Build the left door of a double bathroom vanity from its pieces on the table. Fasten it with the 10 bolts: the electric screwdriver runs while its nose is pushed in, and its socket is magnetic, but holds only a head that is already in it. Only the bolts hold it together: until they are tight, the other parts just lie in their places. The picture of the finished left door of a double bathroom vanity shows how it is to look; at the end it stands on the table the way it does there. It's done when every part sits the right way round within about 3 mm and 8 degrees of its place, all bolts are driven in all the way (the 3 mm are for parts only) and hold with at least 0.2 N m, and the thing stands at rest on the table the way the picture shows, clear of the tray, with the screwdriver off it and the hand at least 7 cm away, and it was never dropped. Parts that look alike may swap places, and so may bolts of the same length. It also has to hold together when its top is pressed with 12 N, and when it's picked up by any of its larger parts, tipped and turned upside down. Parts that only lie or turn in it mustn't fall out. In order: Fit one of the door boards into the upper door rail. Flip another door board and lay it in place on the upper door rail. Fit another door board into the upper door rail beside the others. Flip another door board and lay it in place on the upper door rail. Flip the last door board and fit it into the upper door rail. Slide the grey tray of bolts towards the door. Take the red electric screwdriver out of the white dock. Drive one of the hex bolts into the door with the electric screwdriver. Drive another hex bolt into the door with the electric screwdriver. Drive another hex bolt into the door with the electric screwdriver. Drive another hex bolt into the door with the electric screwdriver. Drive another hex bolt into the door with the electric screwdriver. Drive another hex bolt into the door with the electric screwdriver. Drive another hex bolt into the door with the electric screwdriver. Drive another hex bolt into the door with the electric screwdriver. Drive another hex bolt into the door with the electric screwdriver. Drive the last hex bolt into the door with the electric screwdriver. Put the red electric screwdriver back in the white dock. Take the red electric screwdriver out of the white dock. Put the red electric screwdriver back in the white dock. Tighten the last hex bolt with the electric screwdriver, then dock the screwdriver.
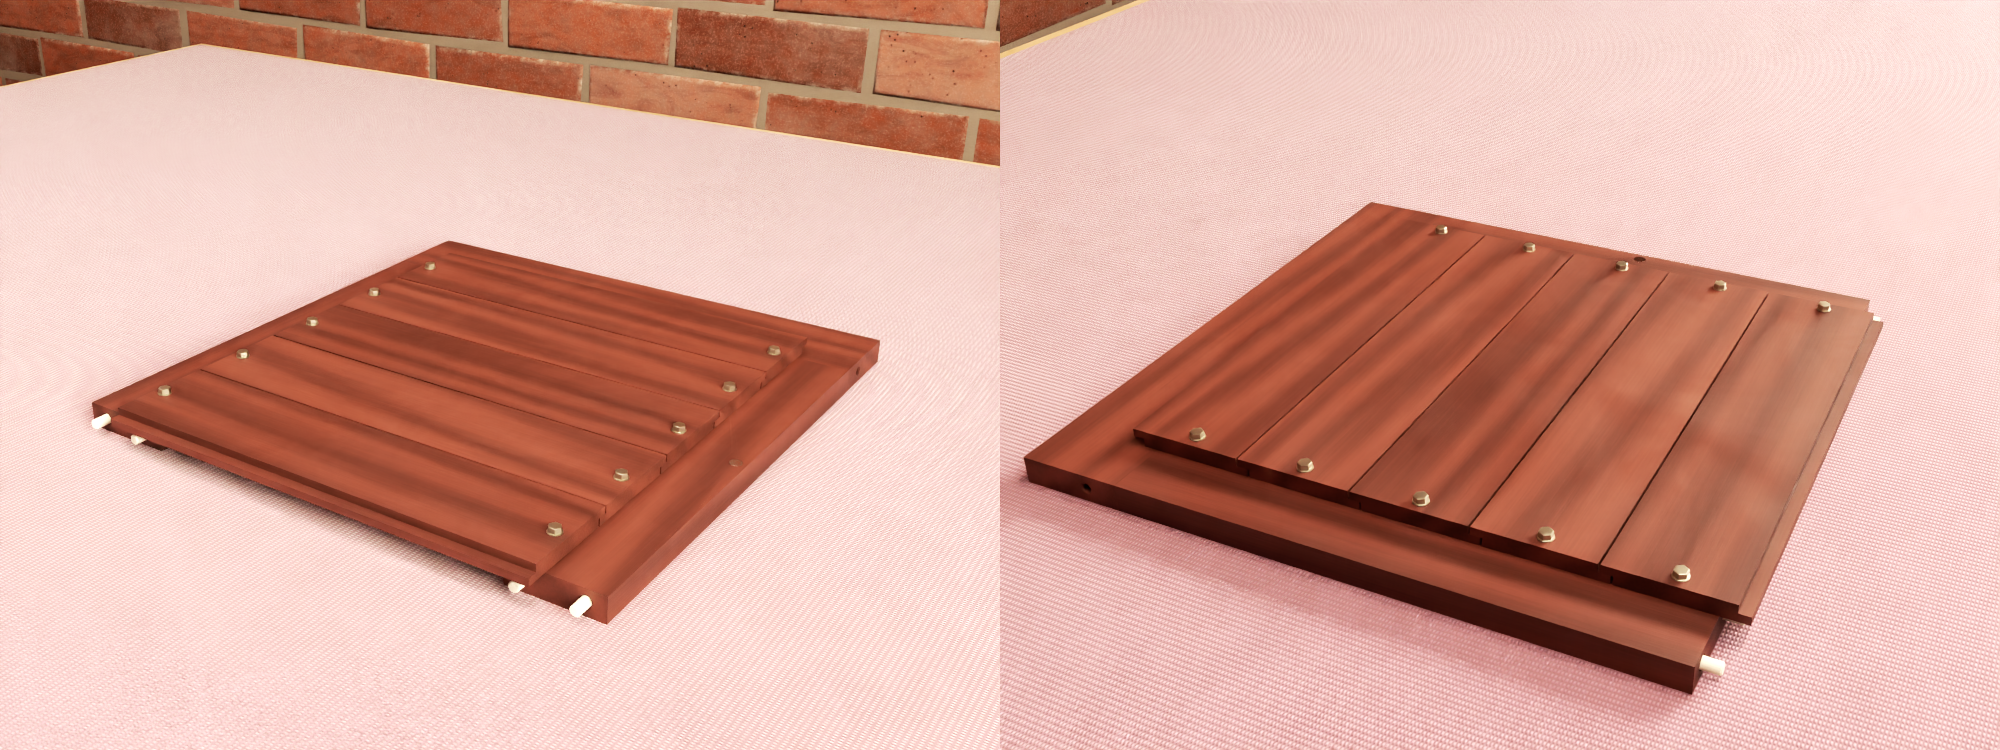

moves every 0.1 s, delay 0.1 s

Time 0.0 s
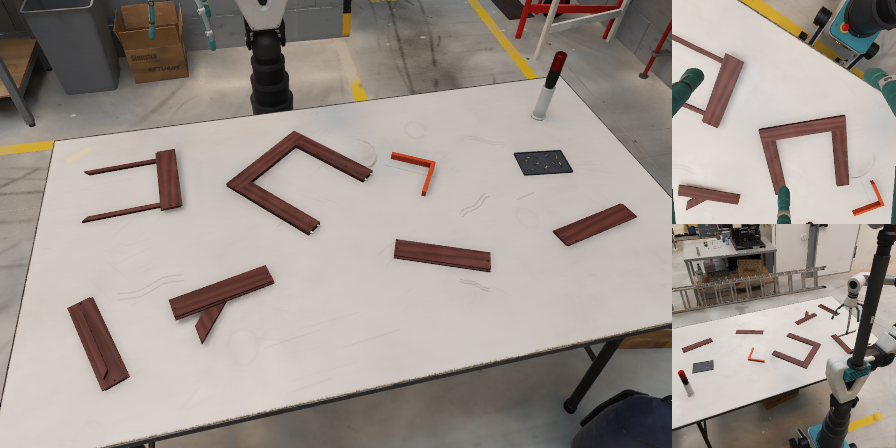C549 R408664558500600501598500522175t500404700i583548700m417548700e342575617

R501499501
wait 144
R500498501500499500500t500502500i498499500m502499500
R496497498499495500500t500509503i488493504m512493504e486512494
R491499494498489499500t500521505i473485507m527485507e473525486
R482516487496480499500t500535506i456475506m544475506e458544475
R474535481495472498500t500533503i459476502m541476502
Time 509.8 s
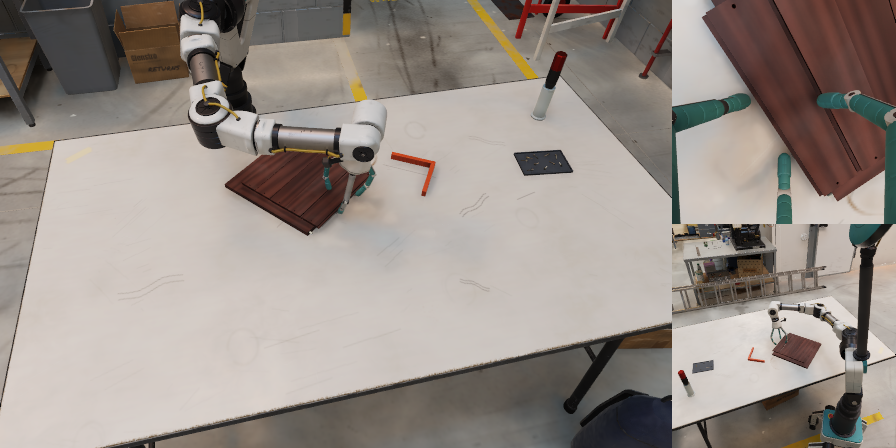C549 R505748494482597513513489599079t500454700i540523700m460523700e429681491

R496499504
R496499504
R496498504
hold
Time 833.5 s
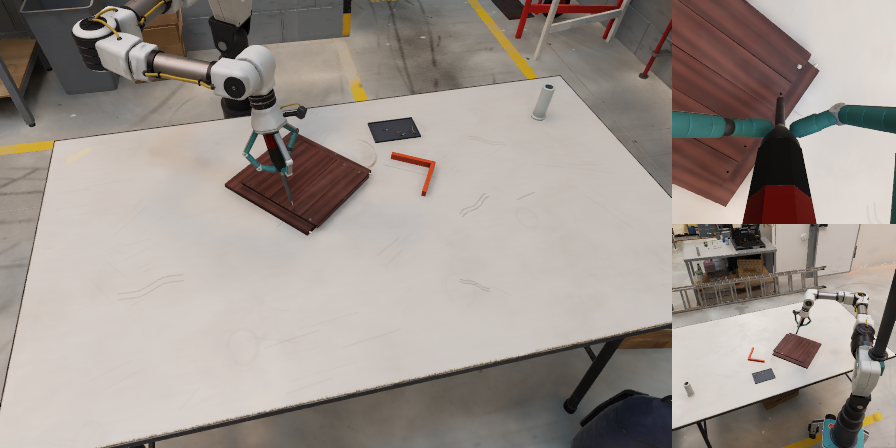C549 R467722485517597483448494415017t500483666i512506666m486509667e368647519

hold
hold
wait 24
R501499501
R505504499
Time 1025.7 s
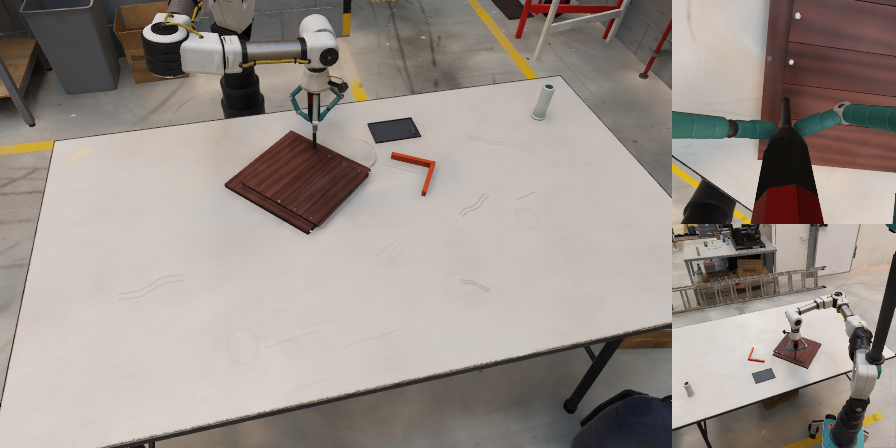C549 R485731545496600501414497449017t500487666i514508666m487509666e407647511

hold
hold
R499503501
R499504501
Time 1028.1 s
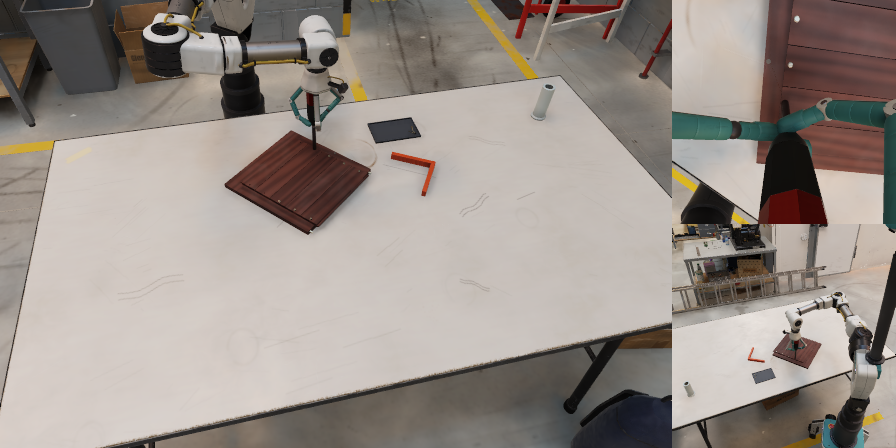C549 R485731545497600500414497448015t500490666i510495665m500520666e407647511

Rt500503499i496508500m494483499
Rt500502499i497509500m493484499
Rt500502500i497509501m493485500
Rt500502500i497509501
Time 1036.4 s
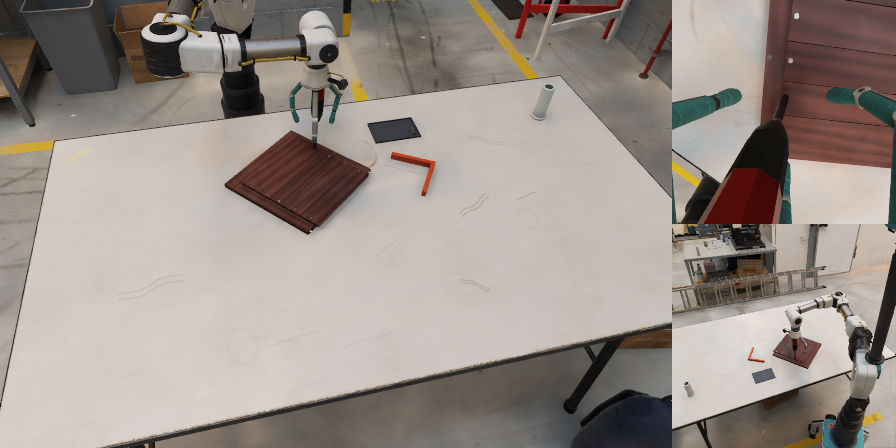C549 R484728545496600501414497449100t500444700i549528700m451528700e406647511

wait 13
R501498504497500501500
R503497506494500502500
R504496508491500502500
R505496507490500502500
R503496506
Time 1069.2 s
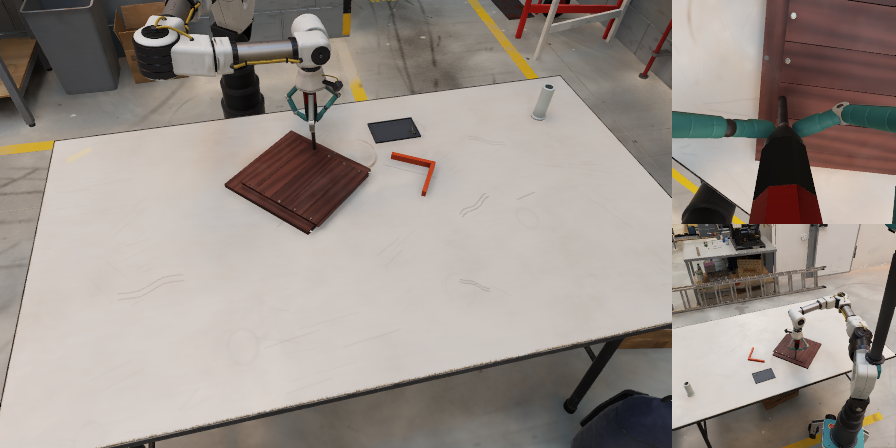C549 R483730545501600500414501449018t500485666i513507666m485508666e401649511

R505499504497500507500
R510499506495500512500
R514500508493500516500e559489505
R516501509491499519500
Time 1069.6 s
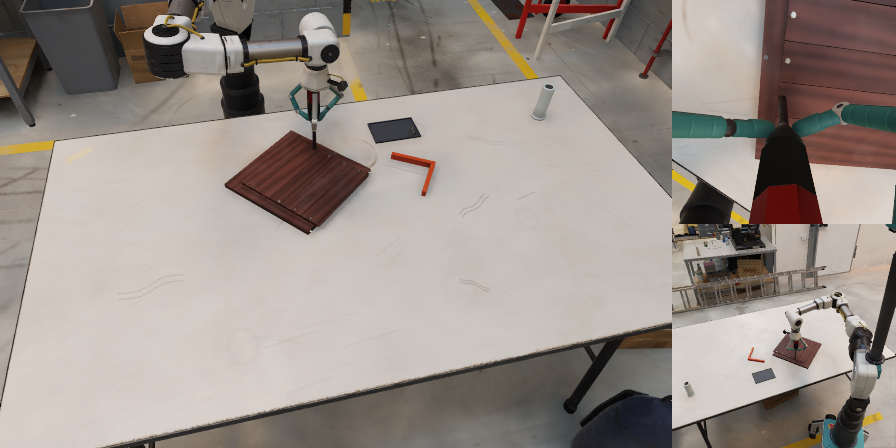C549 R484730545493600498414493449018t500485666i513507666m485508666e407648511

R516501509491500519500
R515502509491500520500
R515501508491500519500i486492492
R513499508492500517500
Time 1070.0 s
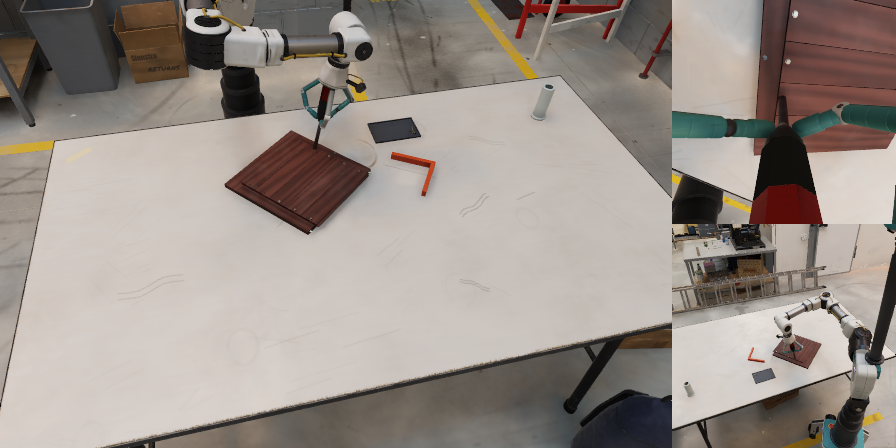C549 R488730547472595489418471450018t500485666i513507666m485508666e429644514

R508494506494500511500
R506488505
R509485506499500500500
R519486509502500496500
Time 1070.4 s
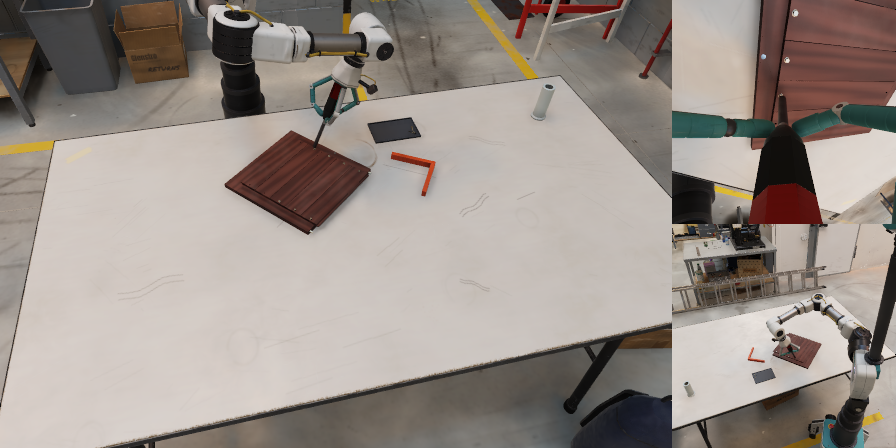C549 R491728548460590484423458452018t500485666i513507666m485507666e443643519

R533490515503499494500
R543491520504499491500i487492492
R548491524505499490500
R550490526505499489500
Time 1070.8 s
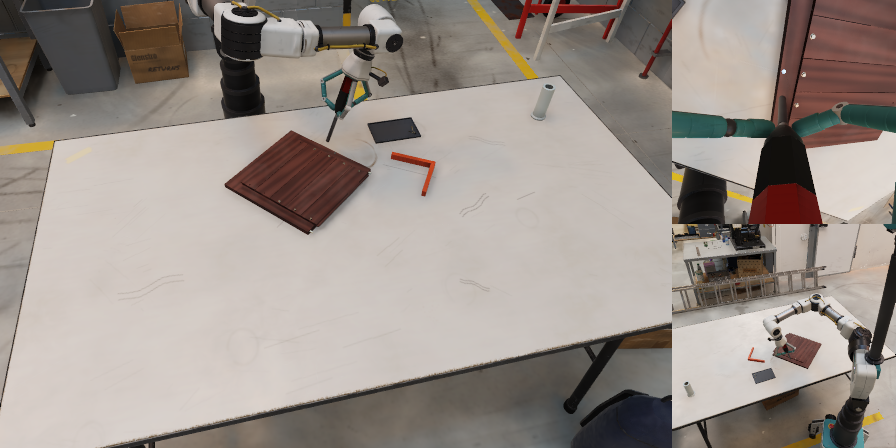C549 R501726552466593486421464451018t500485666i513507666m485507666e448643521

R551491526506500489500
R552492525505500489500e524499515
R552493524505500489500
R552493525505499488500
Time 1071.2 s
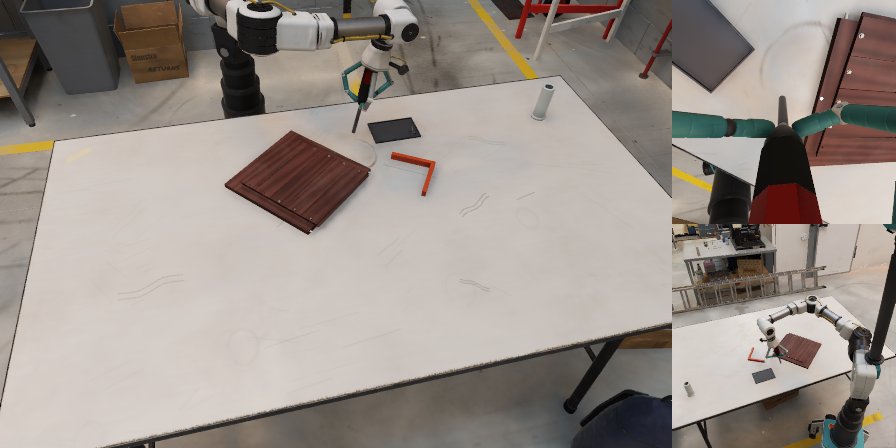C549 R519724560477597492418476449018t500485666i513507666m485507666e456642525

R552493525505499488500
R551494525505499489500
R550496525505500490500
R549498525505500491500
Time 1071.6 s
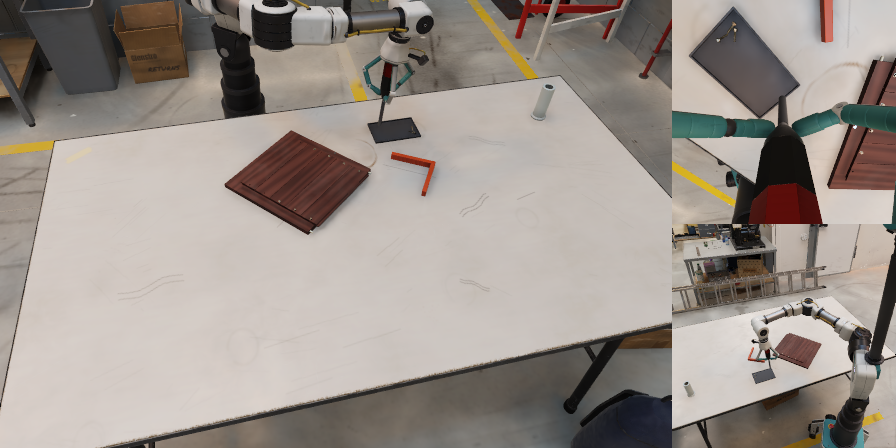C549 R537723567489599497416488447018t500485666i513507666m485507666e464643531

R547502523503500493500
R544505522502499495500
R540507519
R533507516
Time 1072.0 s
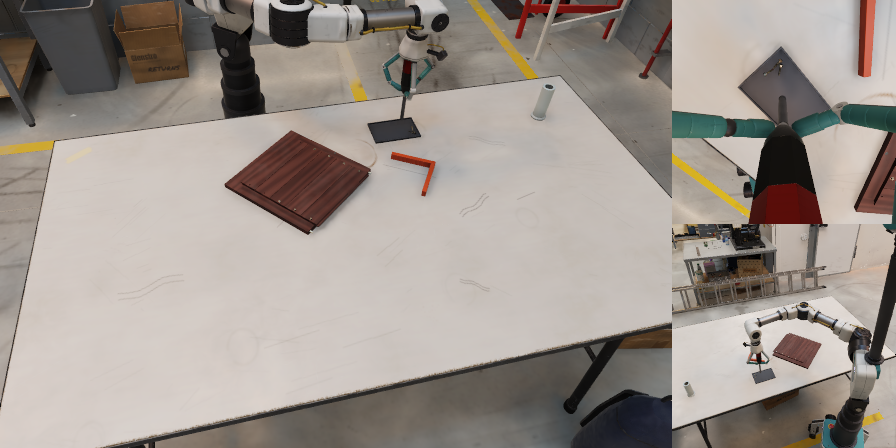C549 R554725575495600501416496446018t500485666i513507666m485507666e476645541

R521504511
hold
hold
R499498501
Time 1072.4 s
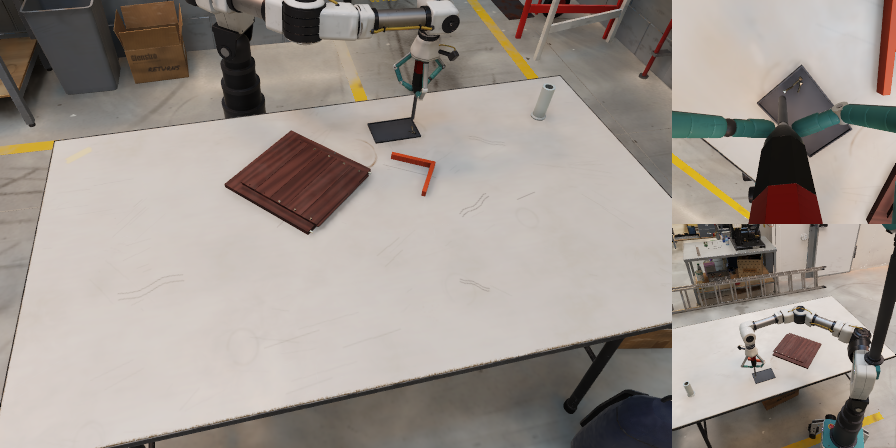C549 R560727577496600500416497446018t500485666i513507666m485507666e480647545

R499498501500500499500
hold
hold
hold
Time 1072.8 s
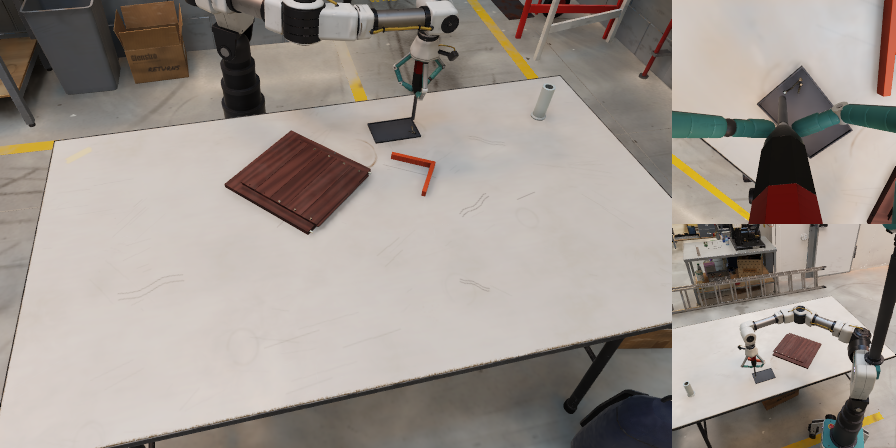C549 R560727577497600501416497446018t500485666i513507666m485507666e480647545

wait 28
R499500500
R500506499
R500511498
R500514498
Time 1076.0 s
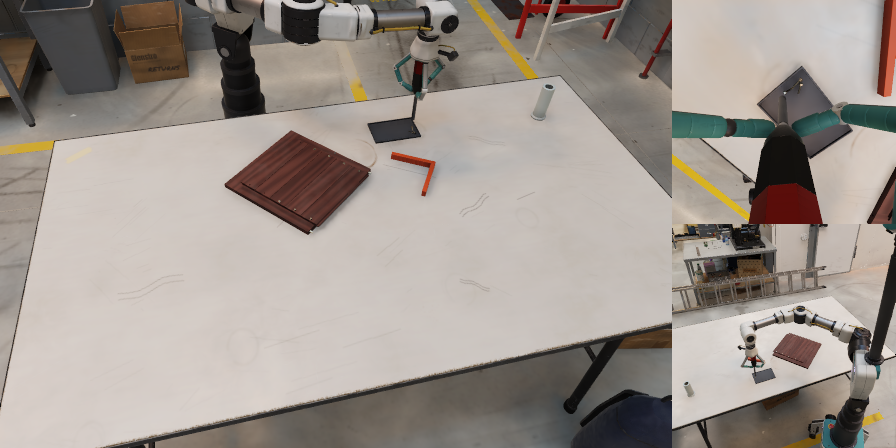C549 R560727577497600501416497446018t500485666i513507666m485507666e480647545

R499513499
R499510500
R499506500
hold
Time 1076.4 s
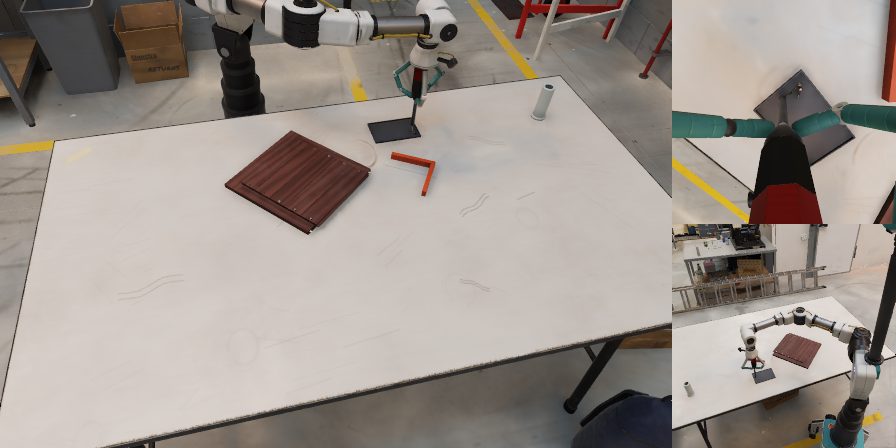C549 R560732576496600501416497446018t500485666i513507666m485507666e480650545

hold
hold
hold
Rm516490490
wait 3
R499499501500499500500
R501499499500494500500
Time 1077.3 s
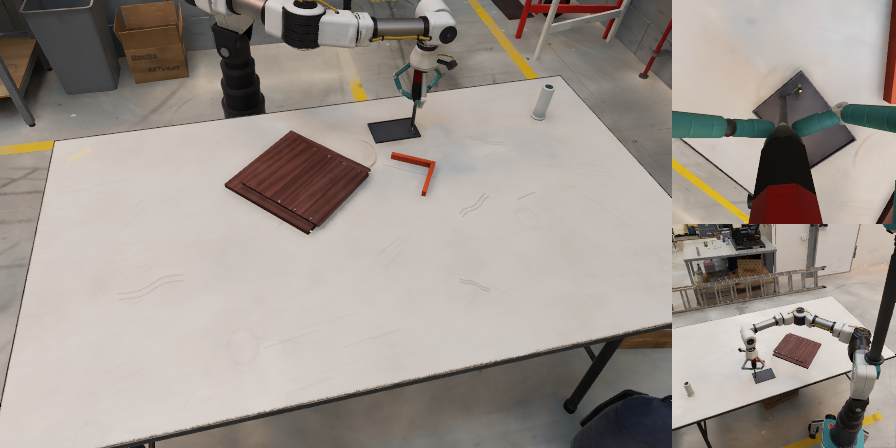C549 R560733576497600501416497446018t500485666i513507666m485507666e480650545

R502499496500488500500
R504499494500482500500
R504499493500479500500
R504498493500478500500
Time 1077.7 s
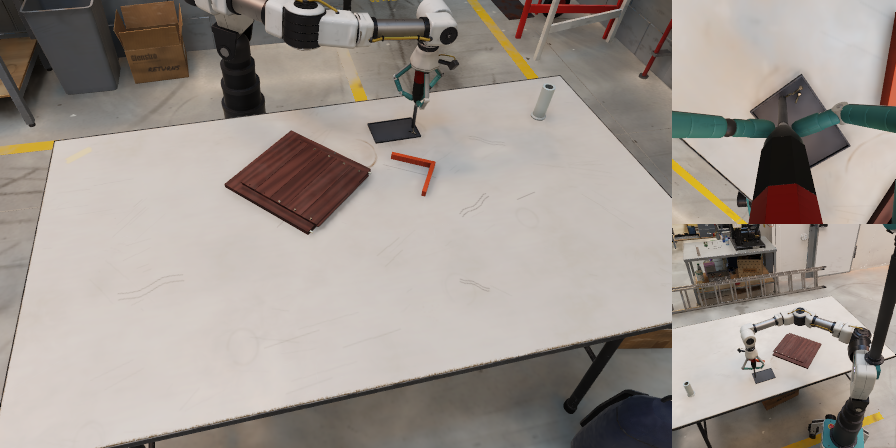C549 R561733575496600501422498438018t500485666i513507666m485507666e480650545

R504499493500479500500t500513493
R504499493500481500500
R504499493500483500500
R504498493499486499500i488492492
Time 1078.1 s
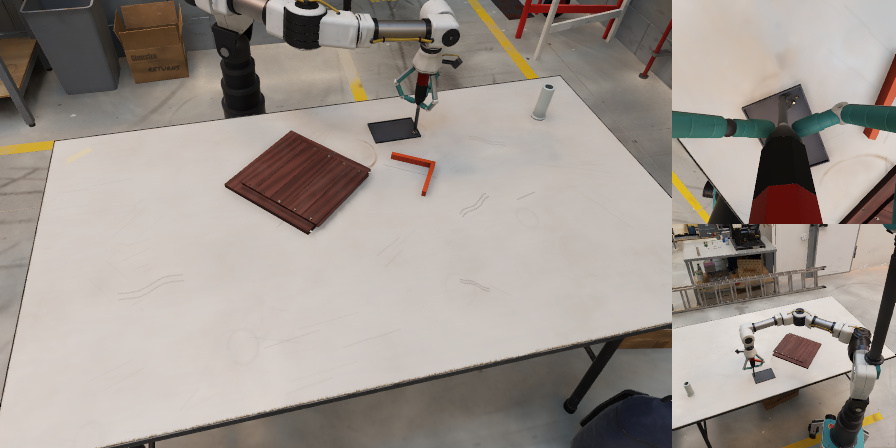C549 R562733572496600500438498421018t500485666i513507666m485507666e481651546

R503498493499489499500
hold
R501499498500497500500
hold
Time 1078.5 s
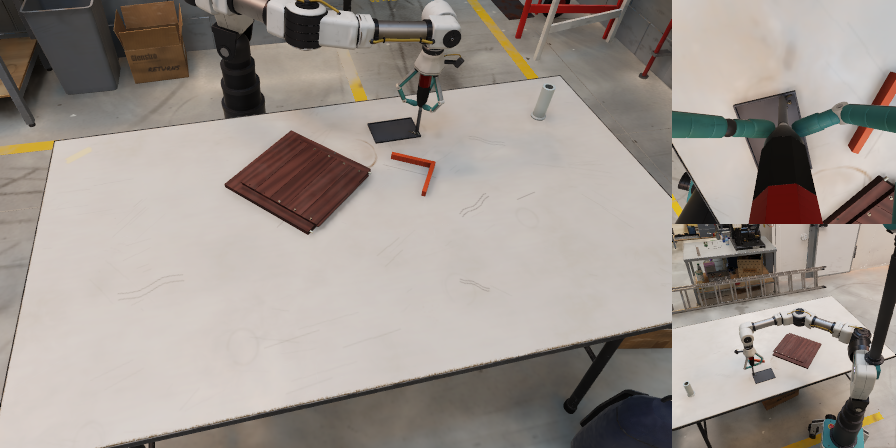C549 R564733569497600499450498414018t500485666i513507666m485507666e481651546

hold
hold
hold
R499498501
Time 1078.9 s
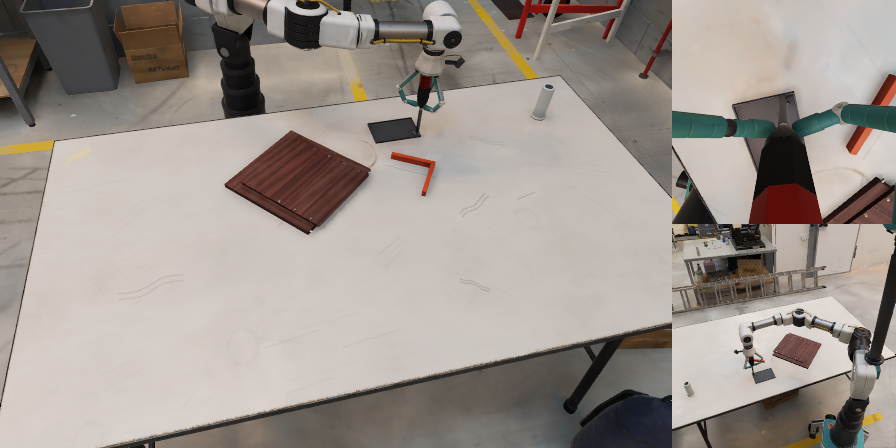C549 R564733569496600500450498413018t500485666i513507666m485508666e481651547

hold
R499495501
R498492504498500498500
R495489509493500495500
